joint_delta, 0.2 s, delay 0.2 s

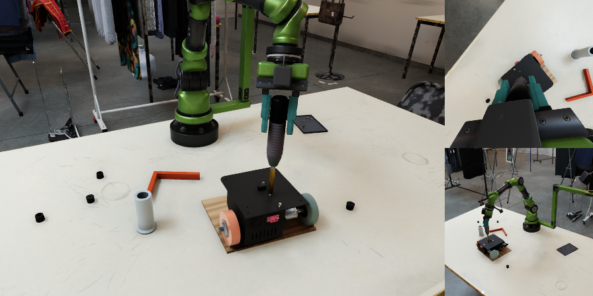R joints 17 23 24 78 -47 79 26, 511 -41 265, 28 -21 -94, -60 -80 0, 38. Camera 1000 -427 557, -77 42 -49, 47 88 2

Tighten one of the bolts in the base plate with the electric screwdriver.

R500502499511500489508490
